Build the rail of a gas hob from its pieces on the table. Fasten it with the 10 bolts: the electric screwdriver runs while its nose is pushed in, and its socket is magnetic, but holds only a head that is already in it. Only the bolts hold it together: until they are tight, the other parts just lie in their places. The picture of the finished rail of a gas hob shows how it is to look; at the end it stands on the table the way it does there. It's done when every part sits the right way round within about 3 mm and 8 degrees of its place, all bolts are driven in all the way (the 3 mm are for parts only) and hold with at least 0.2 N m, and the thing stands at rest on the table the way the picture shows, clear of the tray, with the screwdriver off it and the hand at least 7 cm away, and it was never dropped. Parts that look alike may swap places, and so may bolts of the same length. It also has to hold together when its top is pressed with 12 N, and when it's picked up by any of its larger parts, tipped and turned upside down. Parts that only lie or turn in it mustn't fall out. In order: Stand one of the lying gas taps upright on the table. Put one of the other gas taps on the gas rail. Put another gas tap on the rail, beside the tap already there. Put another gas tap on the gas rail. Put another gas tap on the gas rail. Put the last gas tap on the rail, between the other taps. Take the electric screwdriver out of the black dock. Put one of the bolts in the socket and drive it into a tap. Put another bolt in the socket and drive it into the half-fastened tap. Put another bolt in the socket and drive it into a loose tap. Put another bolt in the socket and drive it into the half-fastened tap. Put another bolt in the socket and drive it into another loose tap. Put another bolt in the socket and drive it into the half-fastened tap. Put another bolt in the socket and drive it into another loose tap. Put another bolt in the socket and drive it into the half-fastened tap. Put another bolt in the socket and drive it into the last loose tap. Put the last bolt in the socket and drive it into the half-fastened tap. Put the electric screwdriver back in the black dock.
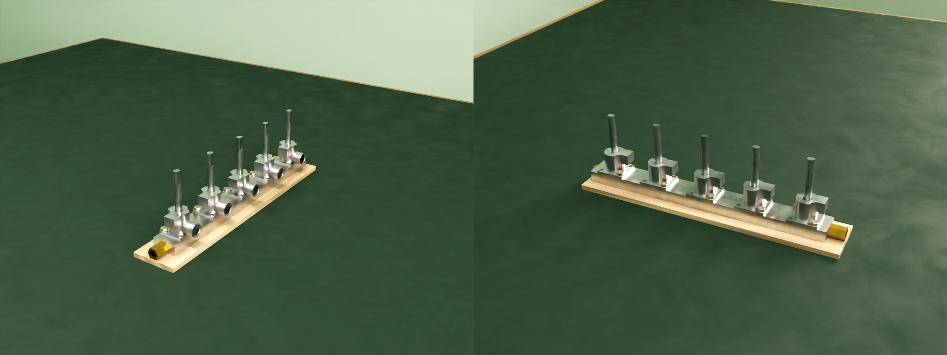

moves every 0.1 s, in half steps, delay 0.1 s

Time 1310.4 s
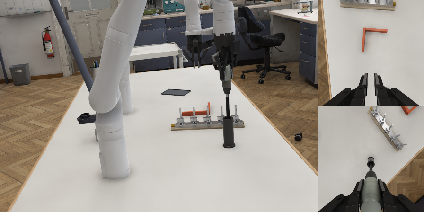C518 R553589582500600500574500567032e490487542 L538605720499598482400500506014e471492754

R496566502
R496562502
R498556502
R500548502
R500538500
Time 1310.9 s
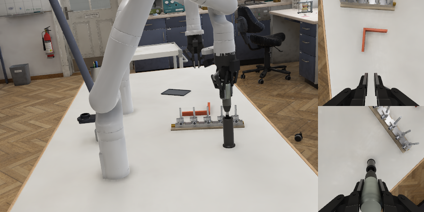C518 R553607582500600499574500567032e497490542 L538605720499598482400500506014e471492754

R498524500
R498516502
R500510500
R500506500
R500506500500500500524
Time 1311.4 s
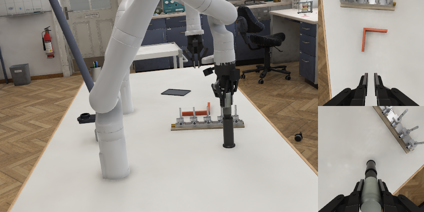C518 R553612582501600499574500567032e498491543 L538605720499598482400500506014e471492754

hold
hold
hold
hold
hold
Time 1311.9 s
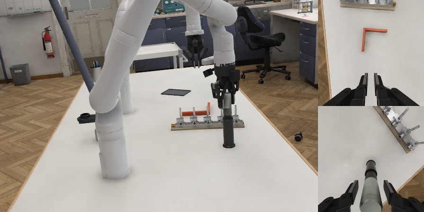C518 R553612582501600499574500567056e499491543 L538605720499598482400500506014e471492754

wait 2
R500496500
R500490500
R500478500
R500464500
R502448500
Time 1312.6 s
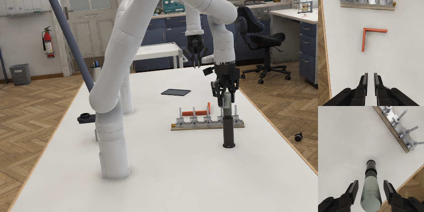C518 R553609582501600499574500567056e496489542 L538605720499598482400500506014e471492754

R502436498
R500432498
R498440502
R498454504
R502470500
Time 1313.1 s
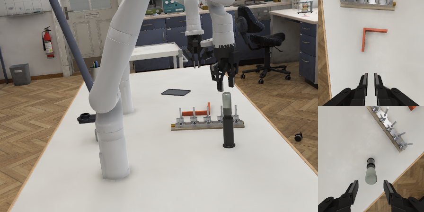C518 R552592582501600500574499567056e490486542 L538605720499598482400500506014e471492754

R502482498
R502492500
hold
hold
hold
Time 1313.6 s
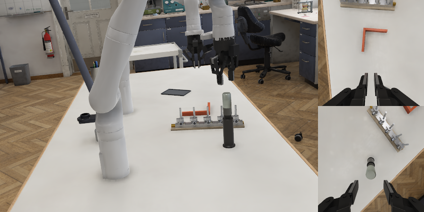C518 R553590582501600500574500567056e489486542 L538605720499598482400500506014e471492754

hold
hold
hold
hold
hold
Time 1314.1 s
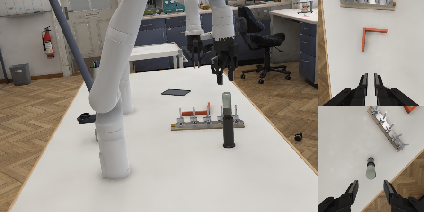C518 R553590582501600499574500567056e489486542 L538605720499598482400500506014e471492754

hold
hold
hold
hold
hold
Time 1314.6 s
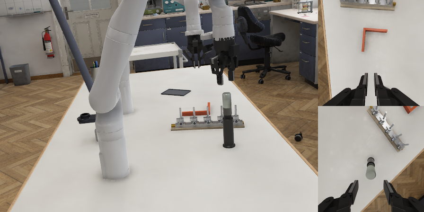C518 R553590582501600499574500567056e489486542 L538605720499598482400500506014e471492754

done
